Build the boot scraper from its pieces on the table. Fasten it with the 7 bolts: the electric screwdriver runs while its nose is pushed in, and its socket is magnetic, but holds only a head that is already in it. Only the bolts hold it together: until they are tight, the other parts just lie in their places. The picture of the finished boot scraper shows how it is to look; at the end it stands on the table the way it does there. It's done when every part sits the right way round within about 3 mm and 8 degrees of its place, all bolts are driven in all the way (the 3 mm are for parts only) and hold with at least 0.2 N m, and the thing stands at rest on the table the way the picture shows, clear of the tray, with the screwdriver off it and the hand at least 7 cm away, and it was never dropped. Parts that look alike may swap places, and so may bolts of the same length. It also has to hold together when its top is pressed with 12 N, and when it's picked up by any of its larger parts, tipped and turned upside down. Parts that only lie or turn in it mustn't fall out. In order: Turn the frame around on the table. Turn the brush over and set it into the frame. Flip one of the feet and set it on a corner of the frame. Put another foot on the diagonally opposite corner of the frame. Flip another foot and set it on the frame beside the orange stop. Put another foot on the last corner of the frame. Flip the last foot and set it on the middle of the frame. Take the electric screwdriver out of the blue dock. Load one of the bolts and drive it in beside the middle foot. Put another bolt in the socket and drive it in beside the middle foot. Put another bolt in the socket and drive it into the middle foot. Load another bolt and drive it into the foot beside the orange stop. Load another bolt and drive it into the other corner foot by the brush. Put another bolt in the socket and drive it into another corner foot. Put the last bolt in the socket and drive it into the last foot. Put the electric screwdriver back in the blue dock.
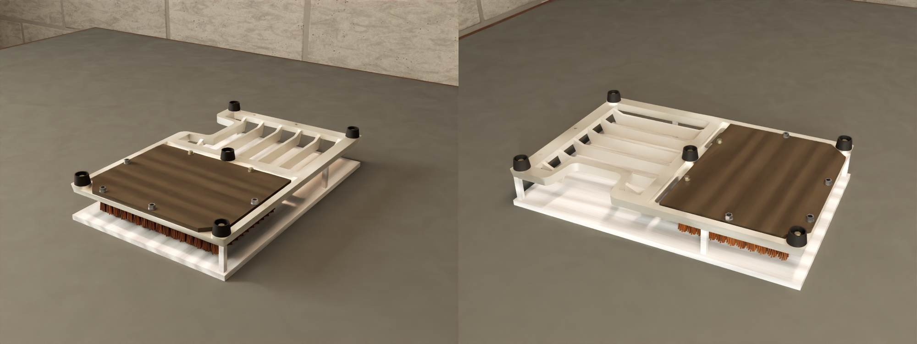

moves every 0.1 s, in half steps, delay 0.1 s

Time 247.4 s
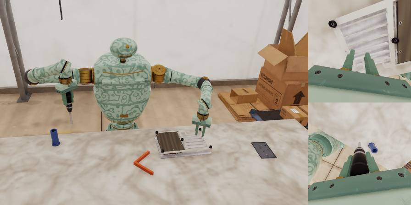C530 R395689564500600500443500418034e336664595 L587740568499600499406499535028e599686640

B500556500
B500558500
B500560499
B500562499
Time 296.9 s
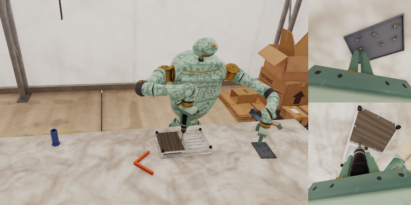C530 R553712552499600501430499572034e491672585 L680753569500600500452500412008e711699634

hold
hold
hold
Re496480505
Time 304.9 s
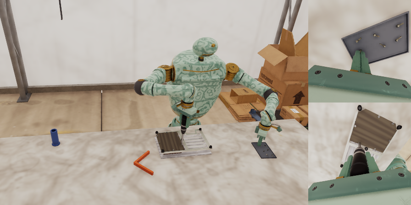C530 R553713552499600500430499572034e491670585 L680757569500600500450500413002e710701635

hold
R499506502
R500508500
hold
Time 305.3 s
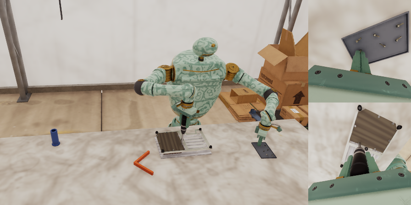C530 R553714552499600500430499572034e490670585 L680757569500600500450500413002e710701635

hold
hold
hold
hold
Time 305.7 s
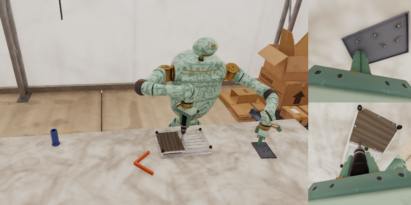C530 R553714552499600500430499572034e491670585 L680757569500600500450500413002e710701635

hold
hold
hold
hold
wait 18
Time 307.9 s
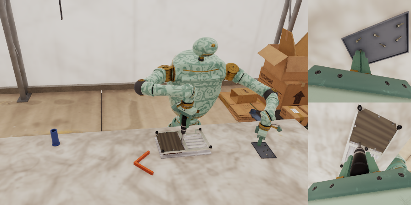C530 R553714552499600500430499572034e491670585 L680757569500600500450500413002e710701635

hold
hold
hold
hold
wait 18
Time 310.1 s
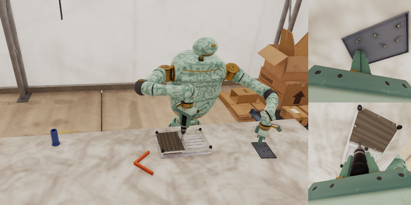C530 R553714552499600500430499572034e491670585 L680757569500600500450500413002e710701635

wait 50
R499504502 L499496502
R499500502 L499490502
R499492502 L497482501499504502500
R499484502 L492476499499508504500
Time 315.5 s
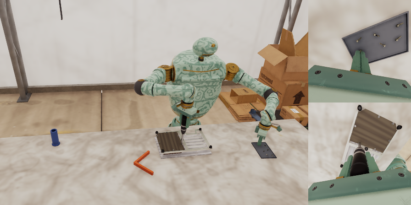C530 R553713552499600500430499572034e490670585 L680756569500600500450500413002e710700635

R511474506 L478474501494520511500
R525464513 L464476504491534518500
R547466523 L449484507486548527500
R568468530 L436490507482558532500
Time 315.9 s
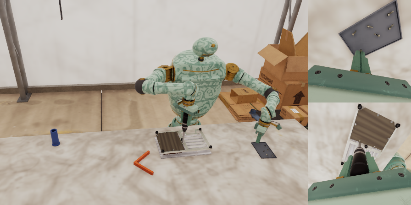C530 R557708554499600501430499572034e495667584 L674751569489599496434490425002e712699637

R583472536 L430492507477562534500
R592474541 L428490506473564535500
R595476544 L428488506467562533500
R595478544 L428488506463560533500
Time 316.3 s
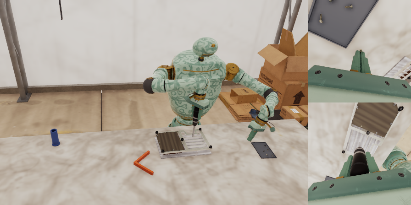C530 R575702561499600501430499572034e510663579 L658749570462592490414461467002e712704640

R595478544 L427488508459558532500e493536519
R595478544 L429486509455556531500
R587482542 L432486508451552529500
R578486538499500497500 L430486507447548530500
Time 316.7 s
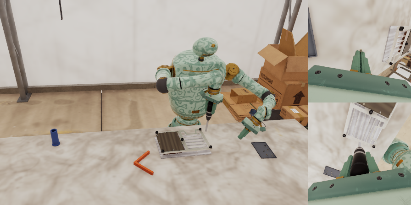C530 R596698571499600501430499572034e529661577 L643746572437577486422440520002e710711644

R556494526 L428486506442544531500
R537502515 L430486507441542528500
R519508507 L430486507438538527500
R505508504 L432486508435532528500
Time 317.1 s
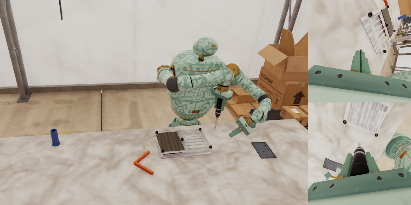C530 R607698576500600500430499572034e538661578 L628743573418554482450446568002e706720647

L433484508433526527500
R497498501 L435484509434524525500
L444486508441520522500
L455488507451514519500
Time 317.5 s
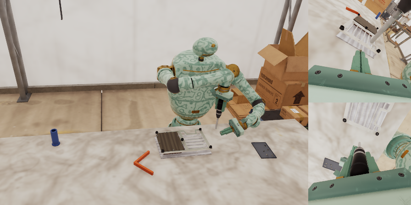C530 R607699576500600500430500572034e537661578 L613740575406527480474480594002e698731650

L470492506466508513500
L484496503480504508500
L493498502
L497498501498500499500
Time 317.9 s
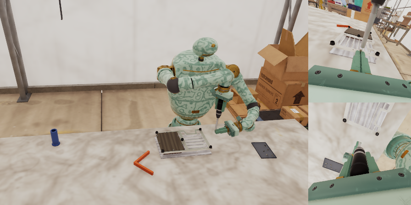C530 R607699576500600500430500572034e537661578 L608739575403514481480499598002e693735651

L499498502
hold
hold
hold
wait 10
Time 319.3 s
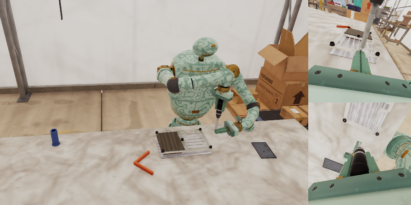C530 R607699576500600500430500572034e537661578 L608739575403515481480500598002e693735651

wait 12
R500500500
R500504500
R500506500
R499506502
R499502502500492500500
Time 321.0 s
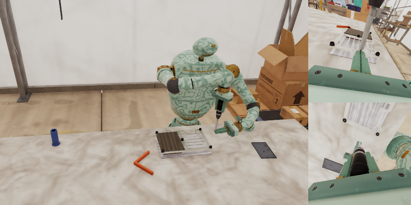C530 R608701575500600500430500572034e537663577 L608739575403515481480500598002e693735651

R497500501500474500500
R499498502500460500500
R501498503500456500500
R501498503500456500500
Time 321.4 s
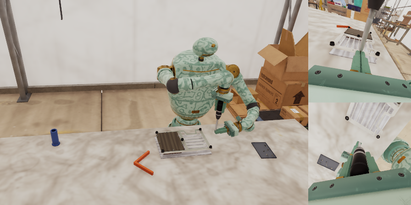C530 R607701575500600500417500555034e537661578 L608739575403515481480500598002e693735651

R501498503500454500500
R499498504500454500500
R497498501501454498500
R498496499501454498500
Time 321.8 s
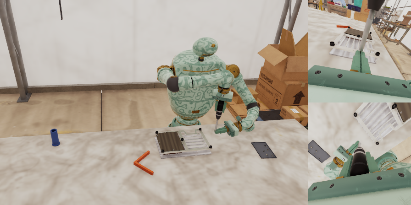C530 R608702576499600500403499523034e536659578 L608739575403515481480500598002e693735651

R500496500502454501500e500498500
R501496503500452500500
R499496502500450500500
R499496502501450498500
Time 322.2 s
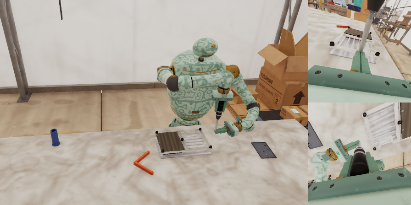C530 R608702575499600500401499487034e536658578 L608739575403515480480499598001e694735651

R499496504500450500500
R499496502500450500500
R499496502500450500500
R499498502501450498500
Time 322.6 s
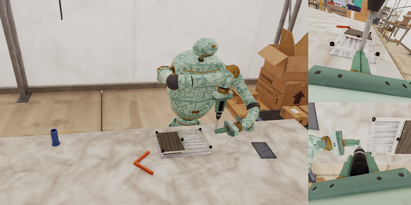C530 R608702575500600500413500451034e536656579 L608739575403515480480500598001e694735651

R499496502500450500500
R500496500500452500500
R500498500500456500500
R499498502500468500500
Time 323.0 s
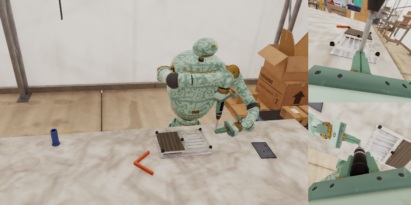C530 R608702575500600500437500422034e536654579 L608739575403515480480500598001e694735651

R499496502500490500500
R499496502500504500500
L499498502
hold
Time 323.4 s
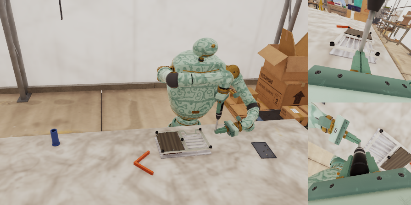C530 R608702575500600500443500418034e536654579 L608739575403515481480500598002e694735650

hold
hold
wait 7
L499500502500500500514
L499500502500500500508
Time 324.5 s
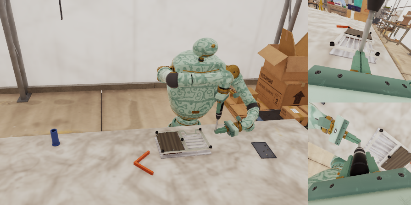C530 R608702575500600500443500418034e536654579 L608739575403515481480500598016e694735651

hold
hold
L502498501
L506498502
R499496502 L514496503
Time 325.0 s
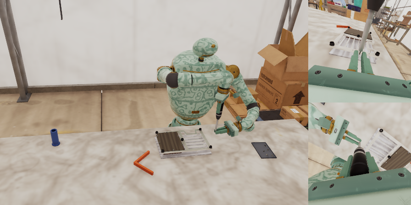C530 R608702575500600500443500418034e536654579 L608739575403515481480499598009e694735651

R499494502 L525496502501500496500
R491492501 L539500497507498487504
R475490500 L555504490514496478500
R453492500 L568510482522494468500
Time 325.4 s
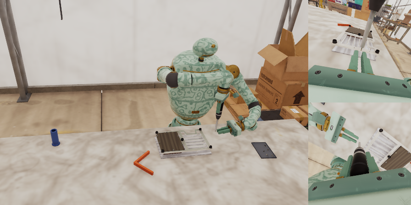C530 R606701575500600500443500418034e533653579 L615739575404522480479497598014e700730651

R430494499 L577514474529492459500
R411498498 L585516469534490453500
R399500498 L590518466533488448500
R395502497 L592516467531484447500
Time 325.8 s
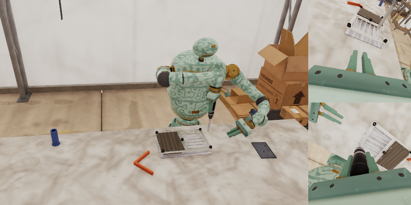C530 R590701575500600500443500418034e515654580 L632742569418554483469484594013e708715643

R395504497 L594512468529482447500
R397504497 L596512468528480446500
R395504497 L596512468525478447500
R401506497 L596510468523478447500
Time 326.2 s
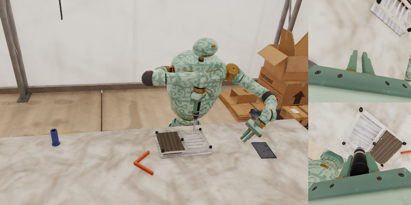C530 R568702574500600500443500418034e493656586 L653745561448584488449480583013e709702634

R416508498 L596510468520476443500
R437512499 L589510470517478447500
R460516499 L579512475514480454500
R479518499 L560514481510484465500
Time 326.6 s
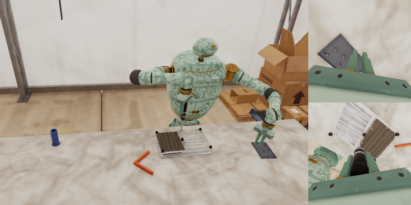C530 R551705573500600500443500418034e481659593 L673748554485599496429492570013e705693624

R492518499 L536520489505492479500
R497514501 L517522495504498489500
R499506502 L504518499502500494500
R499502502 L499510502
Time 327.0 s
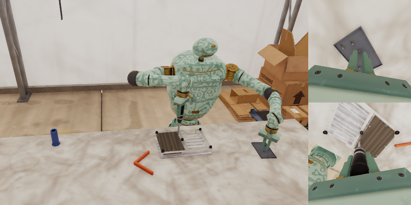C530 R550709573500600500443500418034e480661594 L681752552499600500424499565013e703692621

L497504501
hold
hold
hold
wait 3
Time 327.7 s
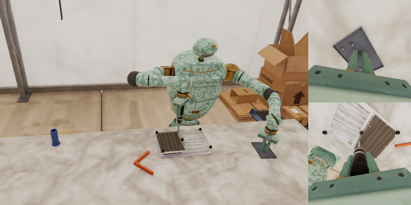C530 R550709573500600500443500418034e480661593 L680753552500600500424500566013e703693621

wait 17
R500498500
hold
R500500500
R499502502
R499502502
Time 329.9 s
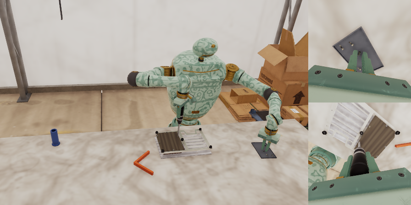C530 R549710572500600500443500418034e480661593 L681753552500600500424500566013e703693621

hold
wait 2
R502498501
R502500501
R499500502
